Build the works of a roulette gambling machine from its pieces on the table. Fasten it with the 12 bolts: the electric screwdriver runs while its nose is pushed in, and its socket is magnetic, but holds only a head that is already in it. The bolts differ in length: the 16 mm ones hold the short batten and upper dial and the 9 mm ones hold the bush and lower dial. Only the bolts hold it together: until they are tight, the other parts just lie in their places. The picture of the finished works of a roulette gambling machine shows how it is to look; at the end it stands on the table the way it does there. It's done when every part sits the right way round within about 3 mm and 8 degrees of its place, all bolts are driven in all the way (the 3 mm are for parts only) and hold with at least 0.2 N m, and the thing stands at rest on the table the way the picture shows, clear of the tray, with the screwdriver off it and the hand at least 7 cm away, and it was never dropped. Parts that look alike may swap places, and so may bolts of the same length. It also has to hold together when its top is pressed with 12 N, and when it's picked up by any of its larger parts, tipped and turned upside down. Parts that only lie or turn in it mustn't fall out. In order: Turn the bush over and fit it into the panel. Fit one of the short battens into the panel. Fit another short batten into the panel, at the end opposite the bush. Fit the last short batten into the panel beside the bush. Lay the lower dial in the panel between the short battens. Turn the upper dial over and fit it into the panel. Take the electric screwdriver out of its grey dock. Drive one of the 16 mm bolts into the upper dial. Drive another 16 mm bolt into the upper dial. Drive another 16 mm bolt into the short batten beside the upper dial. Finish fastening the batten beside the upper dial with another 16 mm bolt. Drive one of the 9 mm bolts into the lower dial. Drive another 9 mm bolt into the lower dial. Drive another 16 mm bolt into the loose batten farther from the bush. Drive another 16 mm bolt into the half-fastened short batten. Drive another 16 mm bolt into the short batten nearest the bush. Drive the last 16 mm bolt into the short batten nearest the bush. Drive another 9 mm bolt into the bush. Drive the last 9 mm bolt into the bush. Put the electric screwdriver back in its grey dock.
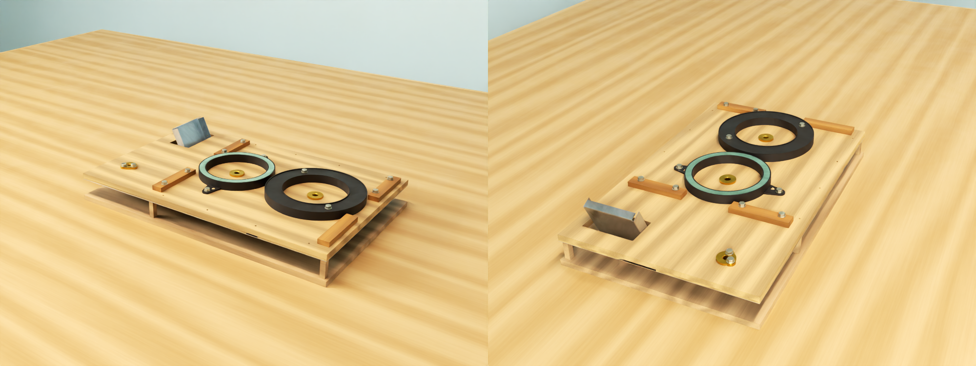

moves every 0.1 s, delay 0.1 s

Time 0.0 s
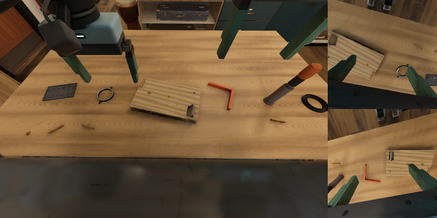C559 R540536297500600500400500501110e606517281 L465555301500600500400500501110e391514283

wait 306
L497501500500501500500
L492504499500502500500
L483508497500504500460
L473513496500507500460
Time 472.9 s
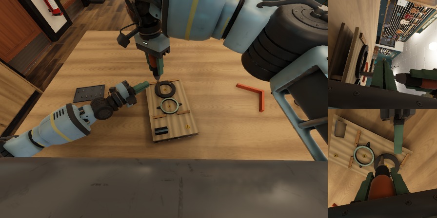C559 R494577343509599494427510567037e553529304 L483597347579500561500400500002e382587264

hold
hold
hold
hold
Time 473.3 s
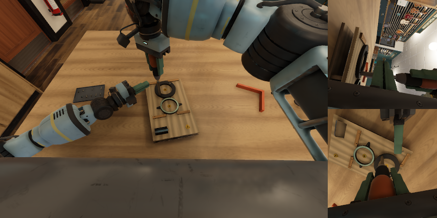C559 R494577343508599494427510567037e554529305 L483597347580500561500400500002e382587264

hold
hold
hold
hold
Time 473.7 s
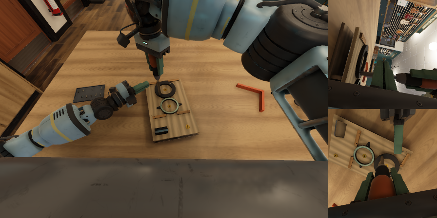C559 R494577343508599494427510567037e554529305 L483597347579500561500400500002e382587264

R501501500
R502501499501500501500
hold
R502501499501500501500
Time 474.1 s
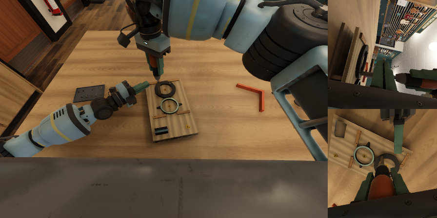C559 R494577343507600494426509567037e555529305 L483597347580500561500400500002e382587264

R503501498501500502500
R504501498502500502500
R504501498502500502500
R504501498501500502500
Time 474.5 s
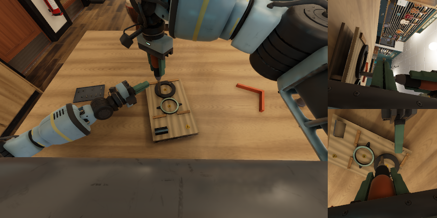C559 R495577342504600497426505567037e560529305 L483597347580500561500400500002e382587264

R504501498501500502500
R503501498502500502500
R503502498502500502500
R503502498
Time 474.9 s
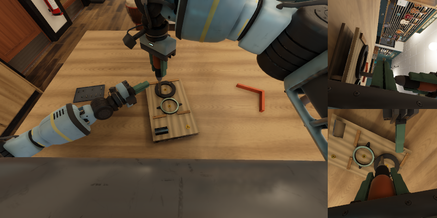C559 R496577341501600499426502567037e564530305 L483597347580500561500400500002e382586264

R502502499501500502500
hold
hold
hold
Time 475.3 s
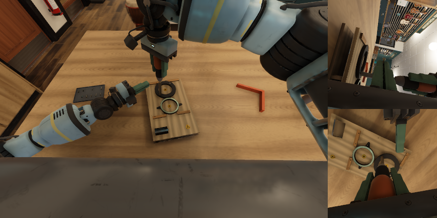C559 R497577341500600499426501567037e564530305 L483597347580500561500400500002e382587264

hold
hold
hold
hold
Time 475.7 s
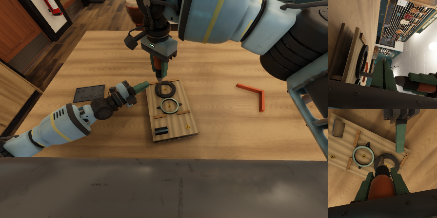C559 R497577341500600499426501567037e564530305 L483597347580500561500400500002e382587264

hold
hold
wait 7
R501503500
R501505500
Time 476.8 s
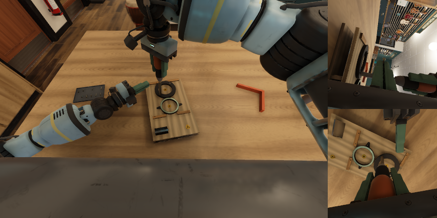C559 R497577341500600499426501567037e564530305 L483597347579500561500400500002e382587264

R501508499
R501509500
R502510500
R501512499
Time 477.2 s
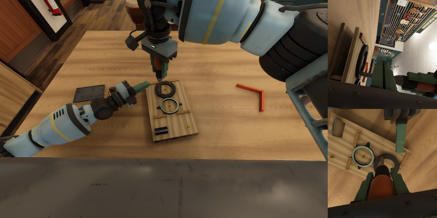C559 R497578342498600499426499567037e566531305 L483597347580500561500400500002e382587264

R500513497
hold
R502514504
hold
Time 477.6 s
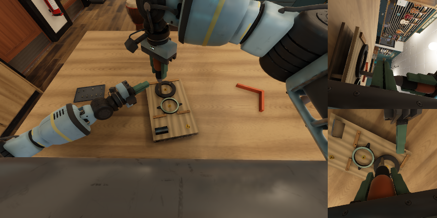C559 R497578342501600499425501566037e564531306 L483597348579500561500400500002e382587265

R502515500
hold
R499500500498499498500
R499500503
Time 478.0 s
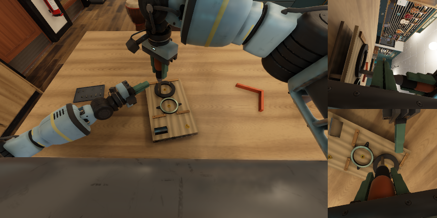C559 R496578341500600501425499566037e564531306 L483597347579500561500400500002e381587265

hold
hold
hold
R501502501
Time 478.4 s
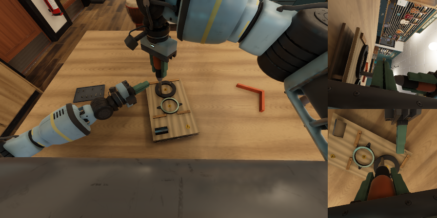C559 R496577341500600497425502566037e563531305 L483597347579500561500400500002e382587264

hold
hold
hold
hold
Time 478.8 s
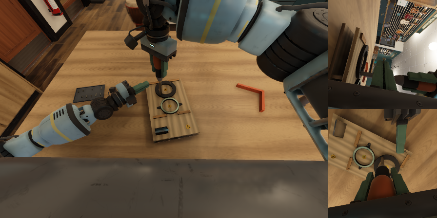C559 R496577341501600497425503566037e563530305 L483597347580500561500400500002e382587264

R501503500
R501502500
hold
R501501500501501502500
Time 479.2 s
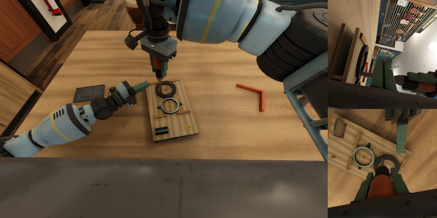C559 R497577342500600496425503566037e563531305 L483597347579500561500400500002e382587264

hold
R501502500
R501503500
R501505500
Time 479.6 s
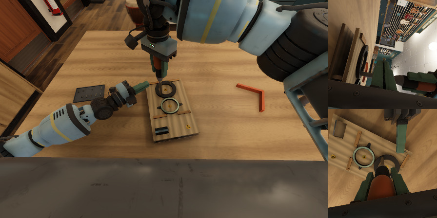C559 R497578341501600497425503566037e563531305 L483597347580500561500400500002e382587264

R501509499
R502510499502501503500
R503511498503501503500
R502514497503501502500
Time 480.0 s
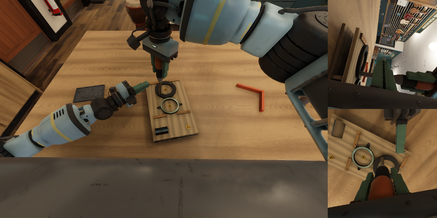C559 R497578341496600500425497566037e567532305 L484597347580500561500400500002e382587264

R501515497
R501516501497501500500
R502515503
hold
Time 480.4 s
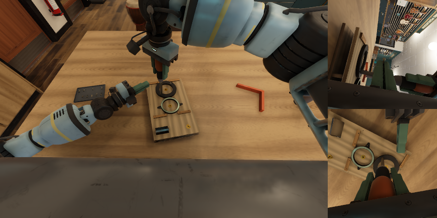C559 R497578341500600502424498565037e567531306 L483597348580500561500400500002e382587265

hold
hold
hold
Re509516501
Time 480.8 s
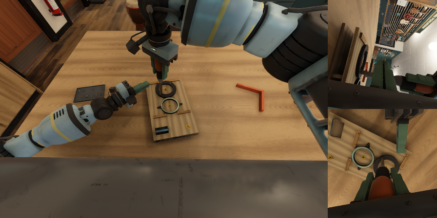C559 R497578341499600502425498566037e567531306 L483597348579500561500400500002e382587265

R504516503
hold
hold
hold
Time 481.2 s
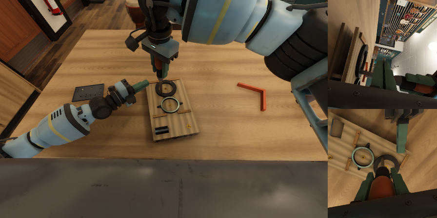C559 R493577336499600502425498566037e563531301 L480595343580500560500400500002e378588260

hold
R503517503
hold
hold
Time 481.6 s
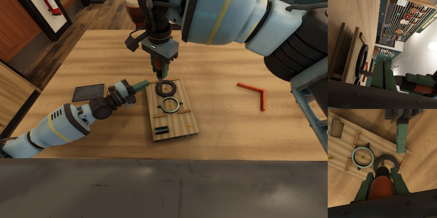C559 R493577336499600502425498567037e563531301 L480596343580500560500400500002e378588260

hold
hold
hold
R504517502498500505500
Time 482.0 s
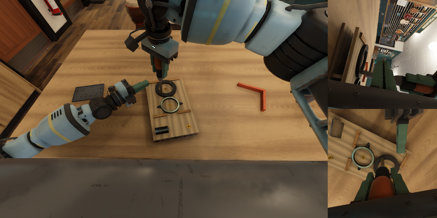C559 R493577336499600502425498567037e563531301 L480596343580500560500400500002e378588260

hold
R505517502498500505500
R505517502498500506500
R505518501
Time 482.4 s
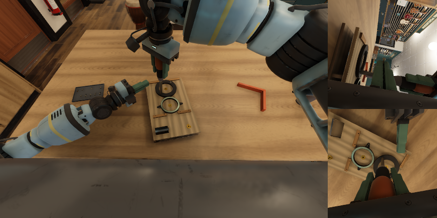C559 R494577336498600503425496566037e565531301 L480596343580500560500400500002e378588260

R505518501499501506500
R505517501
R505517502498500506500
hold
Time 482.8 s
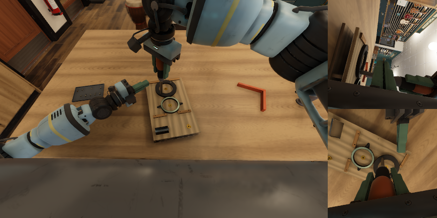C559 R494577335496600504426494566037e566532301 L480596343580500560500400500002e378588260

hold
hold
hold
Re510518500
